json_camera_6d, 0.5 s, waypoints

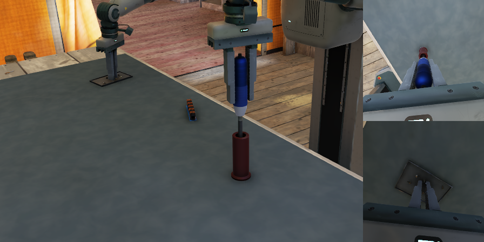R -280 -183 1754, -1 89 46, -44 41 -80, 10. L 131 -57 959, 6 90 42, -96 16 -21, 33. Base. Camera 573, -6 -90 -42
{"right": {"position": [-0.280, -0.183, 1.754], "rotation": [0.899, 0.211, -0.385, -0.439, 0.409, -0.800], "gripper": 0.010}, "left": {"position": [0.131, -0.057, 0.959], "rotation": [0.259, 0.393, -0.882, -0.964, 0.165, -0.210], "gripper": 0.033}, "base": [0.000, 0.000, 0.000]}

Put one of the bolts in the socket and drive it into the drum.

{"right": {"position": [-0.281, -0.182, 1.755], "rotation": [0.899, 0.211, -0.384, -0.438, 0.411, -0.800], "gripper": 0.010}, "left": {"position": [0.118, -0.131, 0.965], "rotation": [0.087, 0.418, -0.904, -0.994, 0.095, -0.052], "gripper": 0.023}, "base": [0.000, 0.000, 0.000]}
